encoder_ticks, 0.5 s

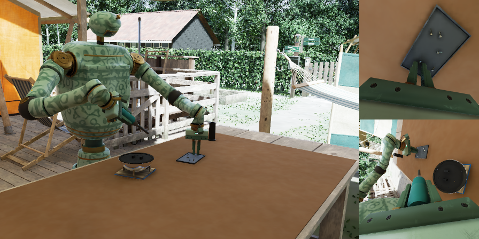R joints 44 48 -28 101 135 -97 32, 472 -186 245, -1 81 -58, 51 -50 -70, 38. L joints 55 25 -55 69 84 -107 10, 547 209 21, 0 0 -100, -84 -54 0, 10. Torso joints 325. Base. Camera 1463 -1126 522, -60 78 -20, 79 61 3
2551,2594,1727,3192,3589,944,2410,38,2674,2328,1423,2838,3007,831,2160,10,325,0,0,2048

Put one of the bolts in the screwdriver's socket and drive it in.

2551,2595,1727,3192,3591,944,2410,28,2670,2323,1422,2828,2994,845,2149,0,325,0,0,2048
